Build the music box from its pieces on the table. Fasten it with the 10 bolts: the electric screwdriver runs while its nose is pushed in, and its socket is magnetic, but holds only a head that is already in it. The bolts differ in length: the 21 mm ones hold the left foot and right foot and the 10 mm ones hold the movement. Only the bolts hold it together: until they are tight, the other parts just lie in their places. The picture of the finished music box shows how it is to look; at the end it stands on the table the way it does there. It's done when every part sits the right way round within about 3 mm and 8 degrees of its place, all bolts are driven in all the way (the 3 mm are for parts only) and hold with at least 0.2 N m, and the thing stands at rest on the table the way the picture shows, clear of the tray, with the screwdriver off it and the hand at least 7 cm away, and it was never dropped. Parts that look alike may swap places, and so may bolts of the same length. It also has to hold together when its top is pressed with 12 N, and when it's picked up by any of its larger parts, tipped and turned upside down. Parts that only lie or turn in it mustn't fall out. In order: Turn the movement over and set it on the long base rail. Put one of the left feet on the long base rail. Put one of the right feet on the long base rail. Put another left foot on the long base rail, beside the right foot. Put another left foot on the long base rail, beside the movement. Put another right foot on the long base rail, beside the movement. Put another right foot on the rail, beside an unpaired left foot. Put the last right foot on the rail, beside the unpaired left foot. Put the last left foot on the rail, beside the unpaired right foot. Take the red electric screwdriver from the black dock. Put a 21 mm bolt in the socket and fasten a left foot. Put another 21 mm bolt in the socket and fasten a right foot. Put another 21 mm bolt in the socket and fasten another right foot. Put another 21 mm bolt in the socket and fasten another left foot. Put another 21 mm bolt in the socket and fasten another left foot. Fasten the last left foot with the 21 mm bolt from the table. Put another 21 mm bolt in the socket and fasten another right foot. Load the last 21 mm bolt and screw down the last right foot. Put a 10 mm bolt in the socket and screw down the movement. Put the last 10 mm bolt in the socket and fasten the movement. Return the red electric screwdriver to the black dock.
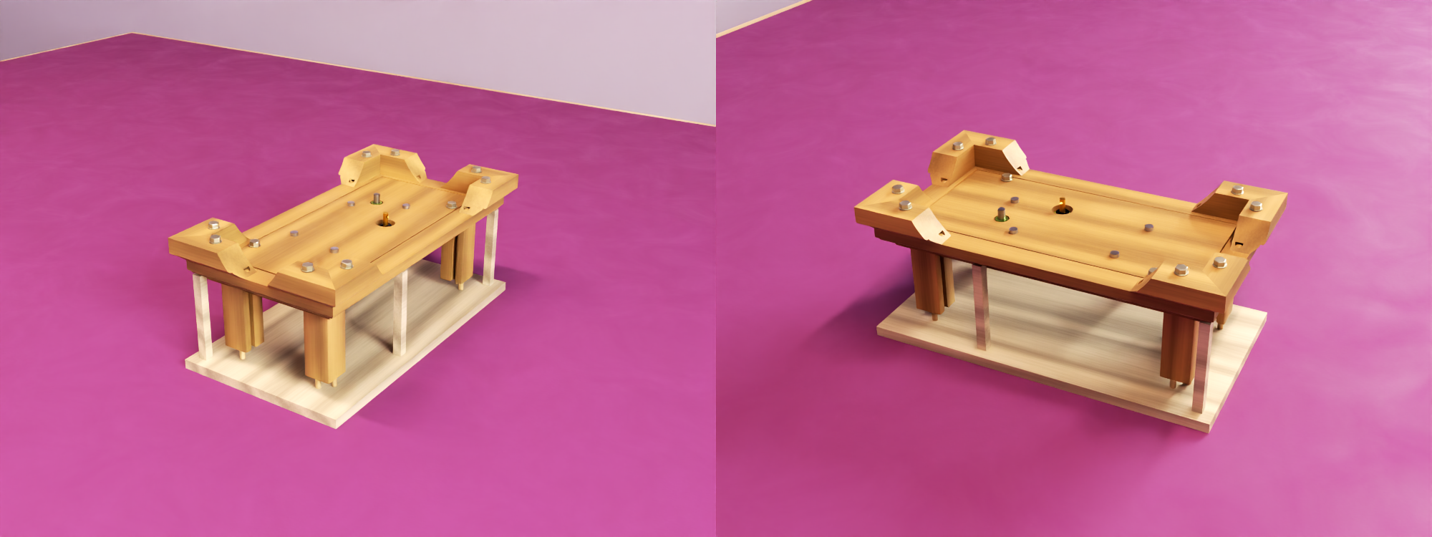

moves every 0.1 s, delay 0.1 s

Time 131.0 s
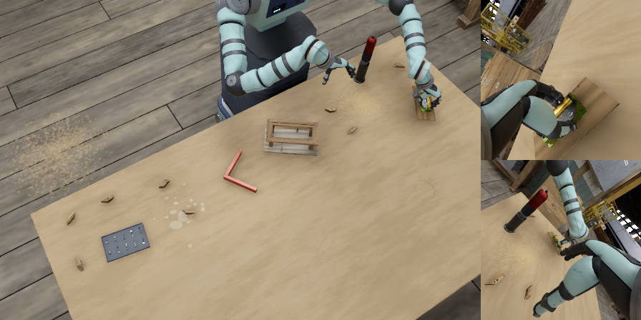C559 R591814523513599491596489527081t513490603i520589604m505590605e501811515 L688863533494600504400494506031t513480604i520434605m506438605e658799605

Lt504471489m499515495
hold
hold
hold
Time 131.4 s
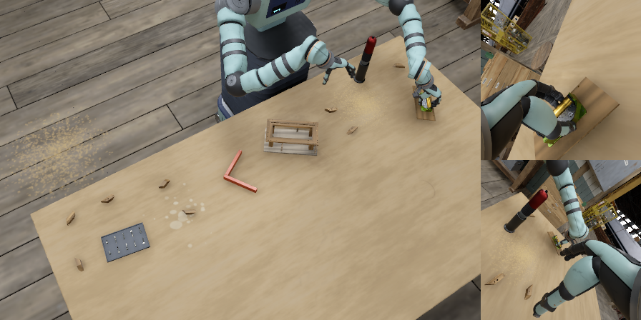C559 R591814523513599491596489527081t513490603i520589604m505590605e501811515 L688863533494600504400494506031t513480604i520435605m505438605e658799605

hold
hold
hold
hold
hold
hold
hold
hold
hold
hold
hold
hold
hold
hold
hold
hold
hold
hold
hold
hold
hold
Lm499515494
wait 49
Lt503471489
hold
hold
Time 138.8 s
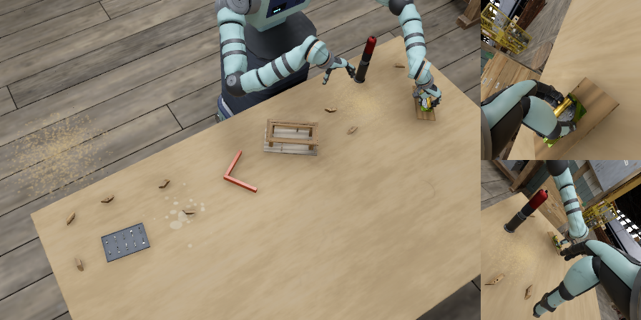C559 R591814523513599491596489527081t513490603i520589604m505590605e501811515 L688863533494600504400494506031t513480604i520435605m505438605e658799605

Lt504471489
hold
hold
hold
hold
hold
hold
Lm500515494
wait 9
Lt505471489
hold
hold
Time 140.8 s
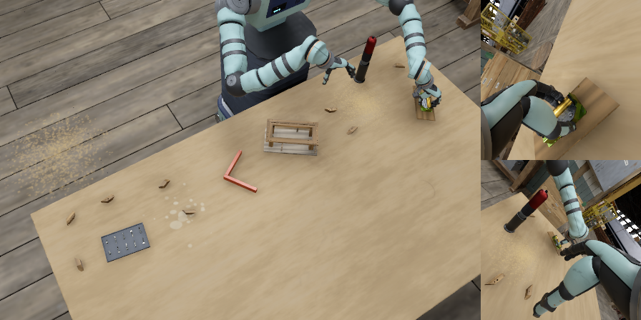C559 R591814523513599491596489527081t513490603i520589604m505590605e501811515 L688863533494600504400494506031t513480604i520435605m505438605e658799605

R501496500500499500500t500503501i500494501m500496500 L498497501500502499500
R507491498499496501500t500504501m500495500 L495495500501506498500
R513484496499493503500t500508501i500491501m500492500 L493493499501511496500
R519475493498489504500t500512500i500489500m500489500 L493491496501515495500
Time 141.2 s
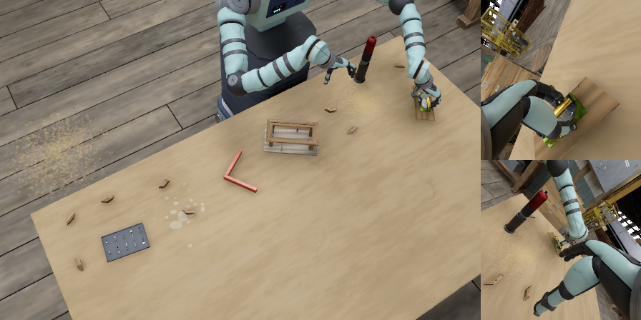C559 R592812522513599491595490530081t513492604i520584605m505586605e503810515 L688862533495600505401495511031t513480604i520435605m506438605e658799606

R523470492497486505500t500512500i500488500m500488500 L495490495502517495500
R524470491497485506500t500511500i500489500m500488500 L498490494502517494500
R524472491497485506500t500512500i500489500m500488500 L499490493502517493500t503471489
R522476492497485505500t500513500i500488500m500488500 L499490493502517493500
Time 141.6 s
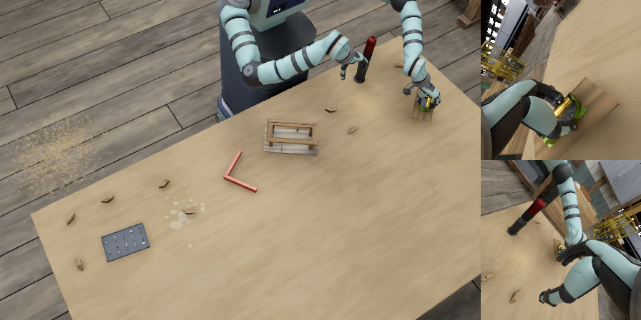C559 R602801518506599491587499549054t513505605i520570606m505573605e518795515 L686859530506600507406503535031t514480604i520435605m506438605e660798608

R518484494497485505500t500511500i500495500m500490500 L499490494502516493500
R513496495497486505500t500503500i500495500m500495500 L498490495502516492500
R508509495497488504500t500503500m500497500 L497490495503516492500e502494501
R502522496t500504499i500496499m500498499 L496490495503516492500
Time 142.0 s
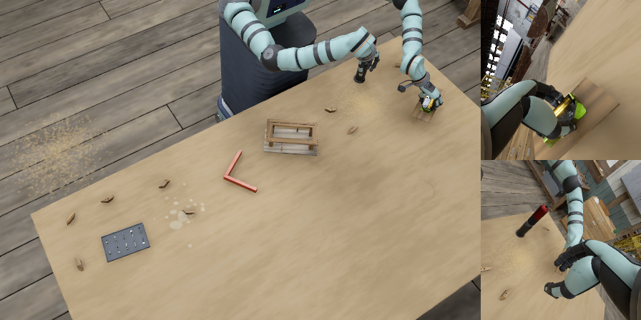C559 R610795514500599488573508568030t513518605i520561606m505560605e533783520 L687856527519598508419511557031t513480604i520435605m506438605e661796610

R498530496t501516496i500492498m500492498 L496490495503516491500
R497530496t502524492i499488497m500488496 L495489495503516491500
R497528497t500497501i500503501m500501501 L495489495503516491500
R498524498m500506502 L496490496503515491500
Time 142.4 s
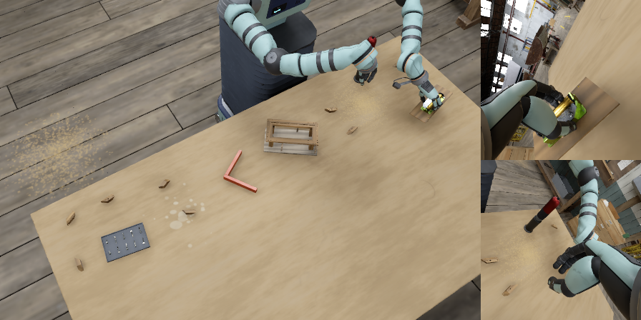C559 R611807512499599487569510571008t514531601i519552604m505553603e534790520 L687852524533594506438517576031t513480604i520435605m506438605e663794612

R499518499 L496490497504515490500
R499508501 L496490497504515490500
R498501501 L496491496503515490500
L495491496503515490500e500494500
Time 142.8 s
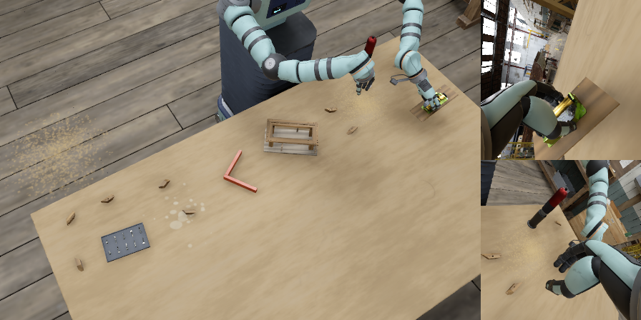C559 R611816511499599487570511571025t513521604i520559606m505558605e533795521 L686848522548588501460520589031t513480604i520435605m506438605e664792613

L495490497504515489500
L495490497503514489500
L494491497503514489500
L494491497504514489500
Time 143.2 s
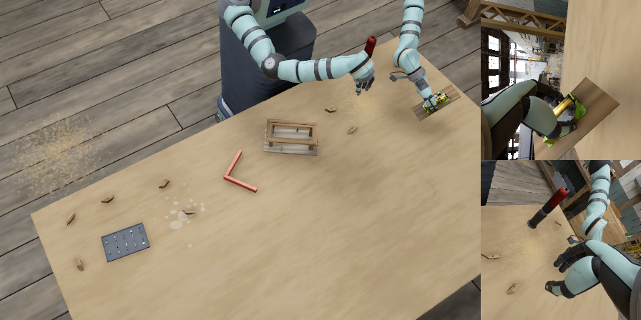C559 R611816511499599486570511571026t513520605i520559606m505559605e533795521 L685845520561579493485520597031t513480604i520435605m506438605e665789615

L494491497504514489500
L493491497503514488500
L493491497503514488500
L493491497503514488500
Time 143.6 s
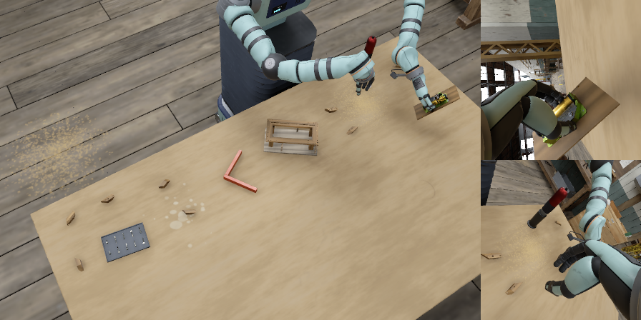C559 R611816511499599486570511571026t513520605i520559606m505559605e533795521 L683841517571568483510515598031t513480604i520435605m506438605e665787616

L493492497503513488500
L493492498503513488500e500494499
L493492499502513487500
L492492499502513487500
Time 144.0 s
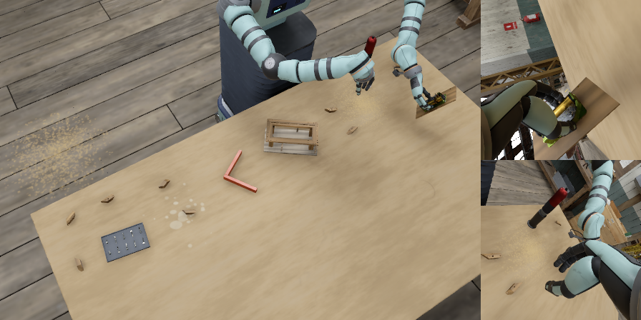C559 R611816511499599486570511571026t513520605i520559606m505559605e533795521 L680838515578555470532507595031t513480604i520435605m506438605e666785617

L492492499503513487500
L491492499503513487500
L491493498502513487500
L491493498502513487500
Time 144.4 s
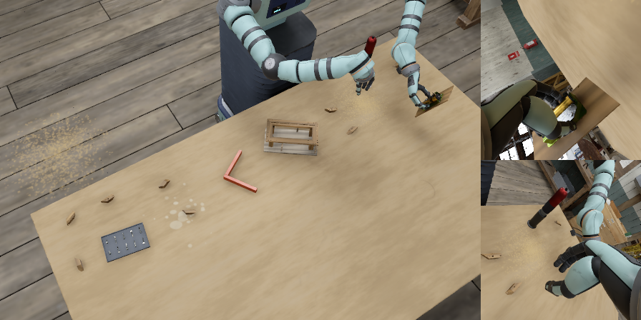C559 R611815511499599486570511571026t513520605i520559606m505559605e533795521 L677835514580540455551495586031t513480604i520435605m506438605e667783619

L491493498502512487500
L490493499501512487500
L490493500501513487500
L490494500502513487500
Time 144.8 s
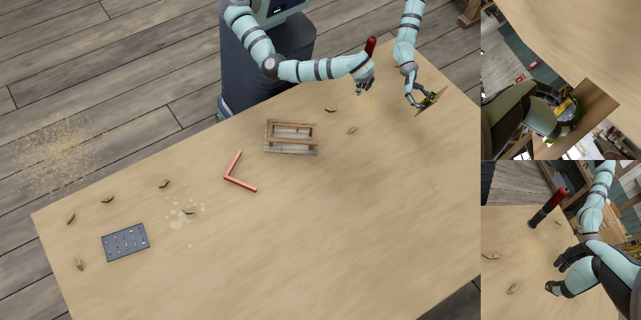C559 R611816511499599486570511571026t513520605i520559606m505559605e533795521 L673832512577526441564481575031t513480604i520435605m506438605e667782620

L490494500501512486500e499496499
L490494501501512486500
L489493501501512486500
L489495501501512486500
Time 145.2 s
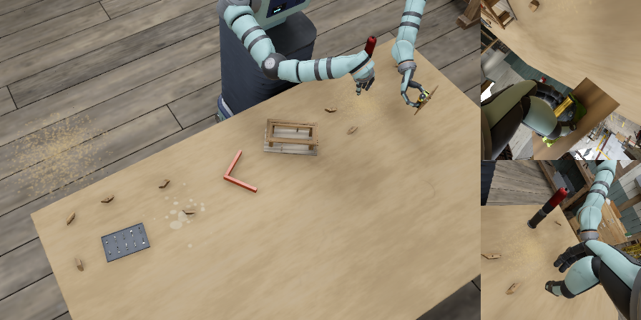C559 R611815511499599486570511571026t513520605i520559606m505559605e533795521 L669830512568512427571465561031t513480604i520435605m506438605e667780621

L490495501500512486500
L490495501500513487500
L489494502500513487500
L488495502500512486500
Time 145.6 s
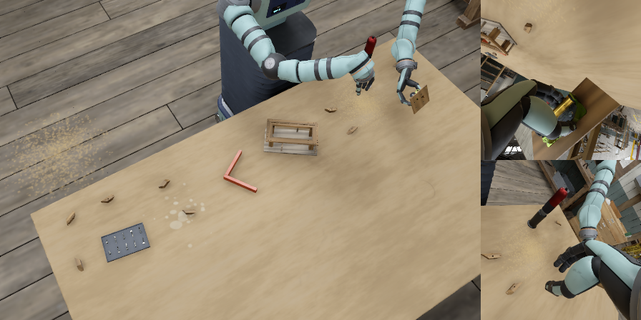C559 R611816511499599486570511571026t513520605i520559606m505559605e533795521 L664828511554500416573450547031t513480604i520435605m506438605e668780623

L488497502500512486500
L488497502499512486500
L488497502499512486500
L488497502499513487500
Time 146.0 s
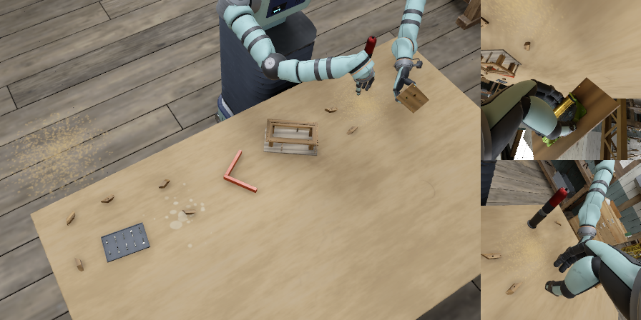C559 R611815511499599486570511571026t513520605i520559606m505559605e533795521 L658827512536489407568435534031t513480604i520435605m506438605e669782625

L487497503499513487500
L487498503499512486500
L487497503498512486500
L487497504498513487500
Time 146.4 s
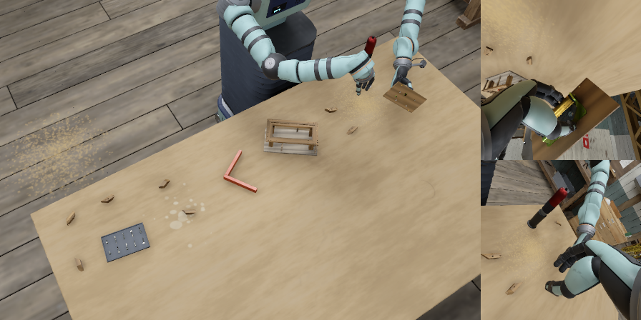C559 R611815511499599486570511571026t513520605i520559606m505559605e533795521 L653827513514483403558422522031t513480604i520435605m506438605e670787628

L487498504498513487500
L487499504498513487500
L487500504498513487500
L488500505498513487500
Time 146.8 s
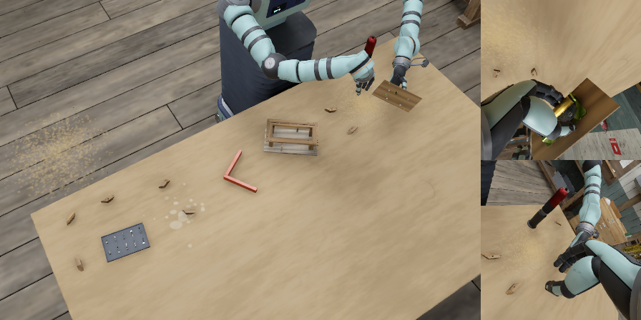C559 R611815511499599486570511571026t513520605i520559606m505559605e533795521 L647827514491480402544411514031t513480604i520435605m506438605e669798632

L487500506497513487500
L486502508497513487500
L486504510497513487500
L487504510497514488500
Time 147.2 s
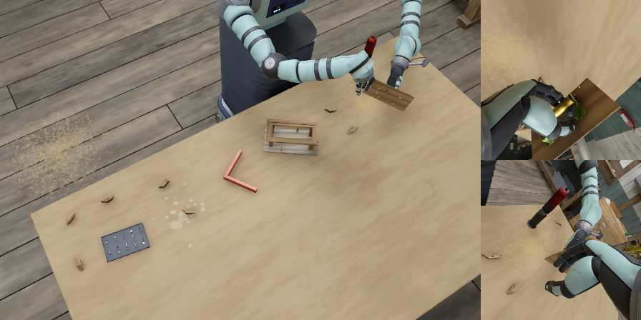C559 R611815511499599486570511571026t513520605i520559606m505559605e533795521 L641829517468481407528405510031t513480604i520435605m506438605e669802633

L488504509498514488500
L489504506497513488500i498516496
L490502503497513488500m499516494
L491501500497514489500
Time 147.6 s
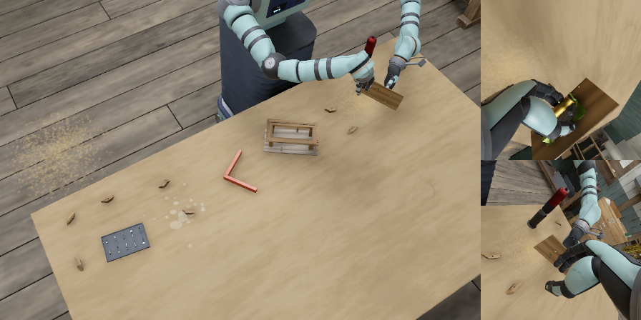C559 R611815511499599486570511571026t513520605i520559606m505559605e533795521 L636832522446485417512401510029t513479604i520438605m506438604e669804633

L490499495498512491500
L483496486499506495500
L477494479499502498500
L474494476500500499500
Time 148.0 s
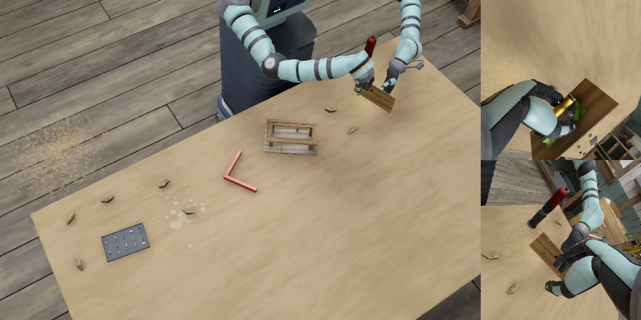C559 R611815511499599486570511571026t513520605i520559606m505559605e533795521 L631833519432491428501401512029t513479604i520438605m505438604e667804627

L475494477
L479495481
L484496486
L491497494
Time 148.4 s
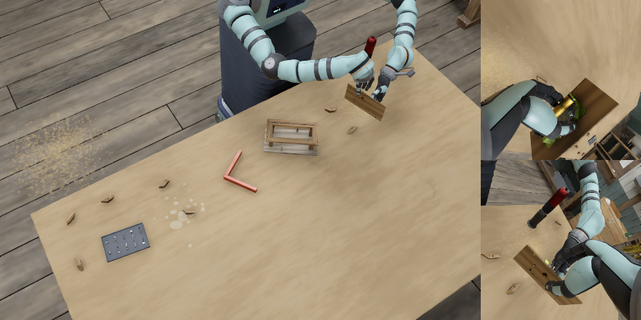C559 R611815511499599486570511571026t513520605i520559606m505559605e533795521 L620831509431491428500401512029t513479604i520438605m505438604e663803616

hold
hold
Lt503472489i499514497
hold
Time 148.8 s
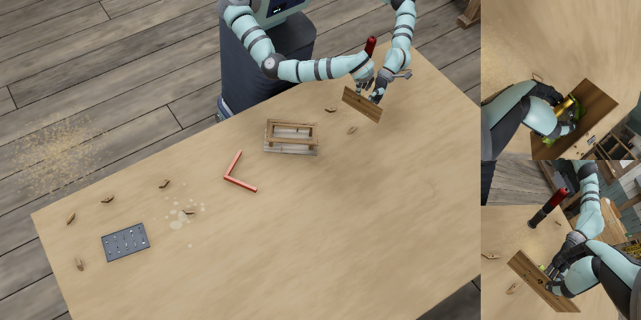C559 R611815511499599486570511571026t513520605i520559606m505559605e533795521 L618831507432491428500401512029t513479604i520438605m505438604e662803614

L499498500
hold
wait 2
Lt502472489
hold
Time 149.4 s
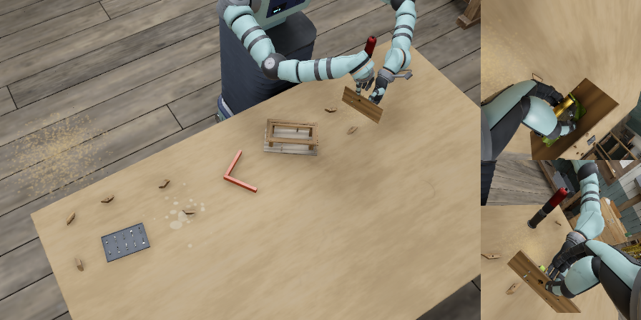C559 R611815511499599486570511571026t513520605i520559606m505559605e533795521 L619831507432491428500401512029t513479604i520438605m505438604e662803614

hold
hold
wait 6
R499501501t500501500i500499500m500499500
R500506500500501500500
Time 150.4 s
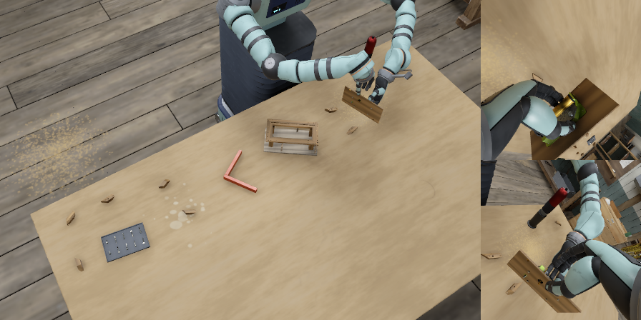C559 R611816511499599486570511571026t513520605i520559606m505558605e533795521 L619831507432491428500401512029t513479604i520438605m505438604e662803614

R500510500500502500500t500502500i500498500
R499512500500502500500m500499500
R498511500500502500500t500502500
R498510500t500508498i500496499m500496499
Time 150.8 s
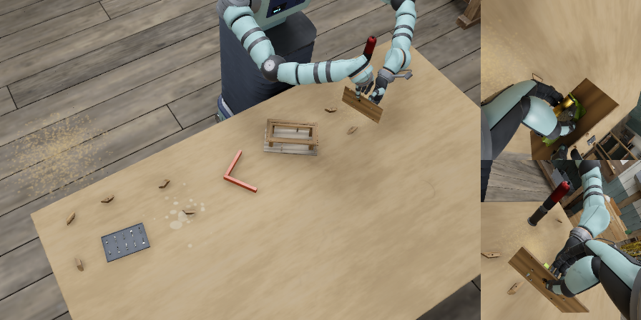C559 R612821511498599487571511569023t513522605i520557606m505557605e533798521 L619831507432491428500401512029t513479604i520438605m505438604e662803614

R499508500t501514496i499492498m500493498
R499503501t500499500i500499500m500499500
Ri501502501m500502501
Rt499492502i501504501
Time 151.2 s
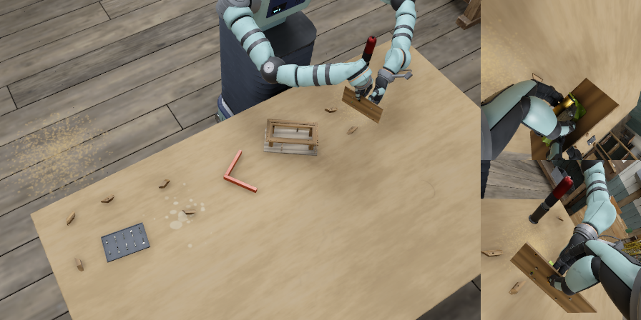C559 R612824510498599487572511569012t513528603i519553605m505553604e532800521 L619831507432491428500401512029t513479604i520438605m505438604e662803614

Rt499501501i500496500m500496501
Rt500504500
Rt500505500i500494500m500495500
Rt500505500i500495500m500494499
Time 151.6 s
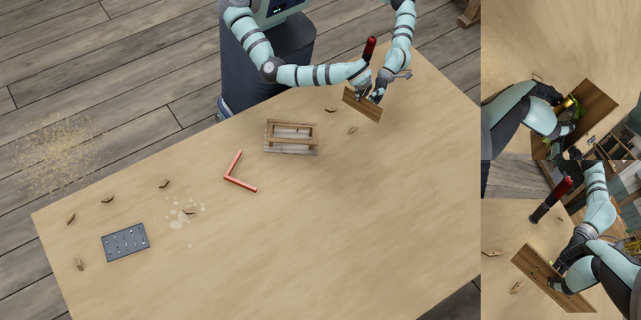C559 R612824510498599487572511569012t513527604i520551605m505551606e532800521 L619831507432491428500401512029t513479604i520438605m505438604e662803614

Rt500504500i500495500m500494500
Rt500504500i500494500m500495500
Rt500504500i500494500m500495500
Rt500502500i500497500m500498500
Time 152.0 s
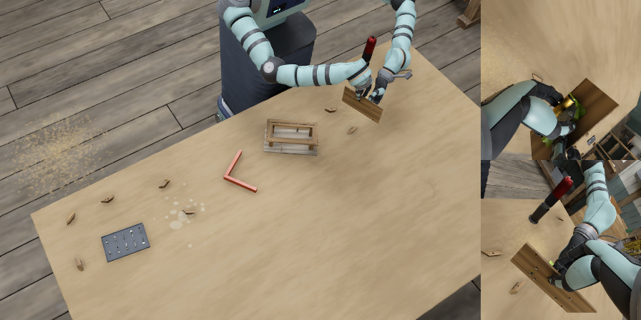C559 R612824510498599487572511569002t513531605i520545606m505545606e532800521 L619831507432491428500401512029t513479604i520438605m505438604e662803614

Rt501508497i499496498m500496498
Rt502517493i498492496m499493495
Rt503524489i497489494m499489493
hold
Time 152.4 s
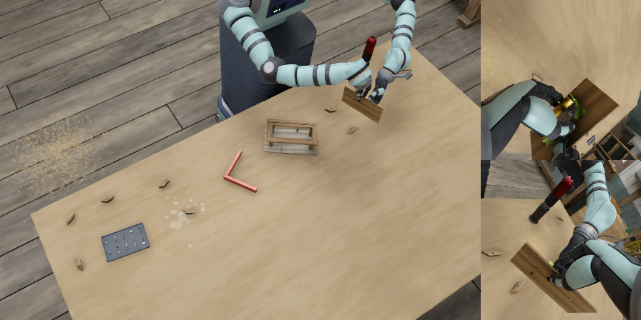C559 R612824510498599487572511569000t513533604i521544605m505544605e532800521 L619831507432491428500401512029t513479604i520438605m505438604e662803614

Ri496489495m498489494
hold
hold
Ri498488495
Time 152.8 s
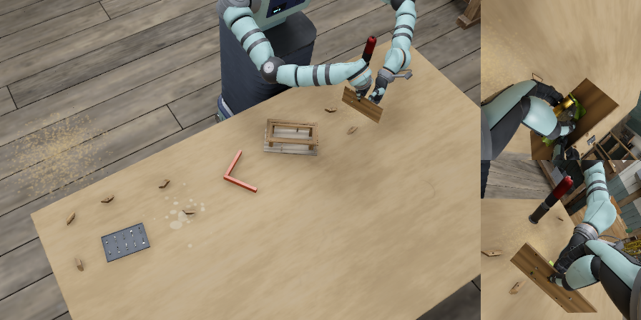C559 R612824510498599487572511569000t513533604i519543605m507543605e532800521 L619831507432491428500401512029t513479604i520438605m505438604e662803614

hold
Ri497489495
Rt502523489
hold
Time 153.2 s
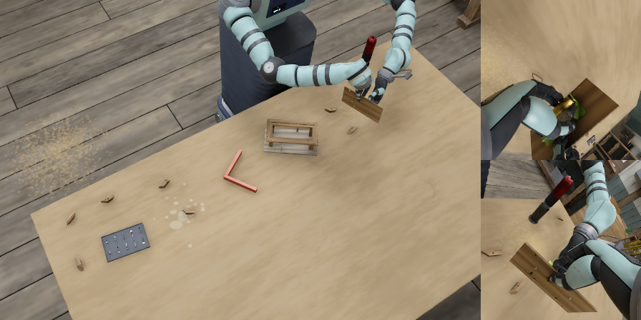C559 R612824510498599487572511569000t514533604i520543605m507543605e532800521 L619831507432491428500401512029t512479604i520438605m505438604e662803614

hold
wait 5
Rt503523489m497489494
hold
hold
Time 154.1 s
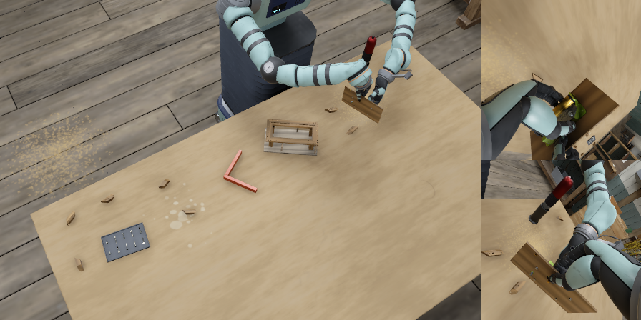C559 R612824510498599487572511569000t513533604i519543605m506543605e532800521 L619831507432491428500401512029t513479604i520438605m505438604e662803614

Lt503472489
hold
Rm500489494
hold
Rm501490494
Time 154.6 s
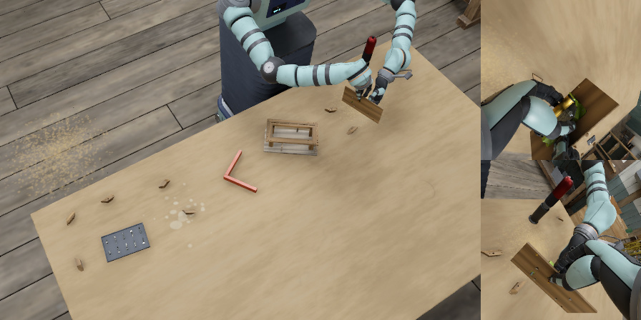C559 R612824510498599487572511569000t512533604i519543605m502543605e532800521 L619831507432491428500401512029t513479604i520438605m505438604e662803614

Rm503490495
hold
Rm499489494
hold
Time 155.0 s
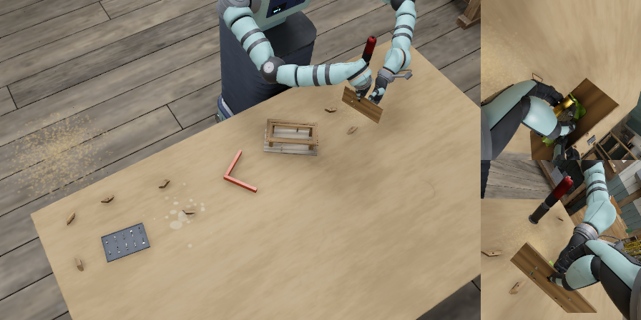C559 R612824510498599487572511569000t513533604i519543605m507543605e532800521 L618831507432491428500401512029t513479604i520438605m505438604e662803614

Rt502522489
Rm503490495
hold
Rm501490494
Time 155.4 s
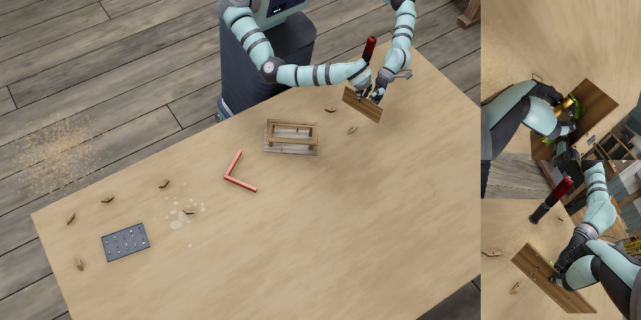C559 R612824510498599487572511569000t512533604i519544605m505544605e532800521 L619831507432491428500401512029t513479604i520438605m505438604e662803614

Rm497488493
hold
Rm501489494
hold
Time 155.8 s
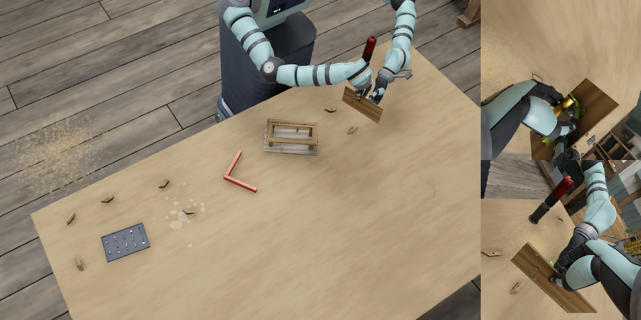C559 R612824510498599487572511569000t512533604i519544605m505543605e532800521 L619831507432491428500401512029t513479604i520438605m505438604e662803614

hold
Rm503491495
Rm503490495
hold
Rm503490494
hold
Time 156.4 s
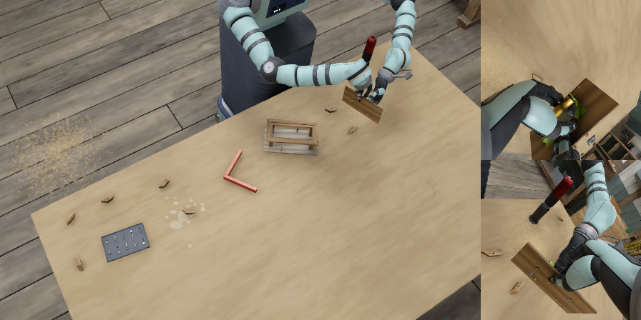C559 R612824511498599487572511569000t512533604i518543605m502543605e532800521 L619831507432491428500401512029t513479604i520438605m505438604e662803614

Rt502522490m501489494
hold
Rm497489494
hold
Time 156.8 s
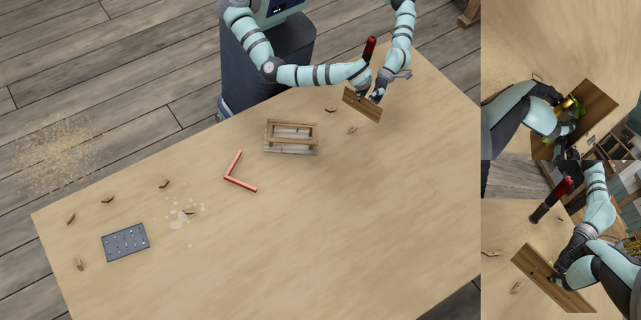C559 R612824510498599487572511569000t513533604i519543605m507543605e532800521 L619831507432491428500401512029t513479604i520438605m505438604e662803614

hold
Rm501490494
hold
hold
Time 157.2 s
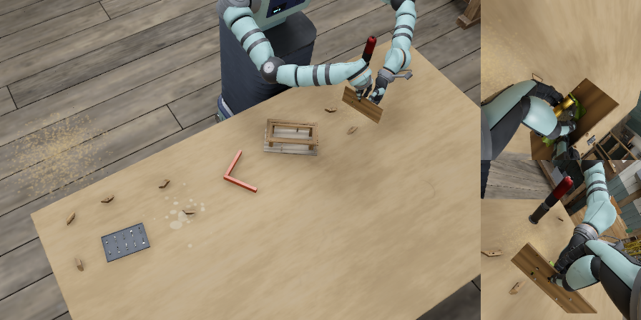C559 R612824511498599487572511569000t512533604i518543605m504543605e532800521 L619831507432491428500401512029t513479604i520438605m505438604e662803614

hold
Rm500489494
Lt501485496i500507499m500508497
Lt499500500i500501500m500501500
Rm503490494 Lt500501500i500499500m500499500
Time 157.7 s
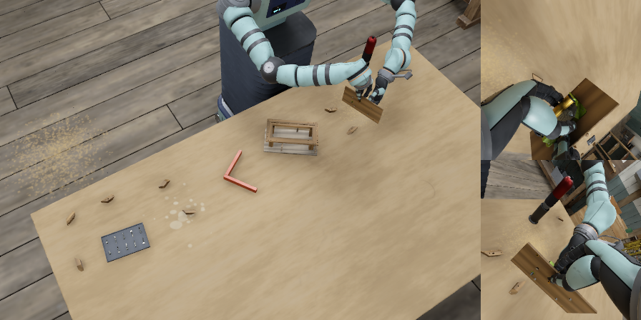C559 R612824511498599487572511569000t511533604i518543605m501543605e532800521 L619831507432491428500401512029t513479604i520437605m505438604e662803614

Lt500501500i500498500m500499500
Lt500501500i500498500m500498500
Lt500502500i500498500m500498500
Lt500509500i500493500m500493500
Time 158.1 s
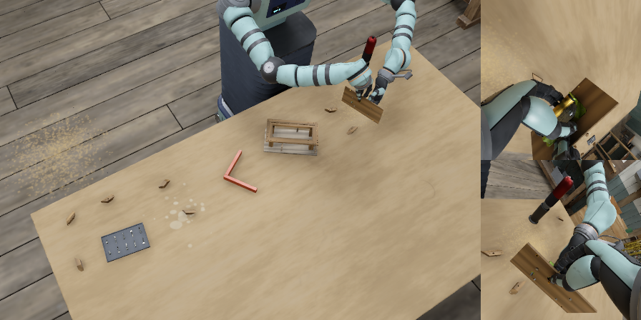C559 R611824510498599487572511569000t511533604i518543605m502543605e532800521 L619831507432491428500401512034t513481604i520434605m505435605e662803614

Li499492500m500492500
Lt499506500i500496500
Li500501500m500499501
L501499504i500504500m500503501
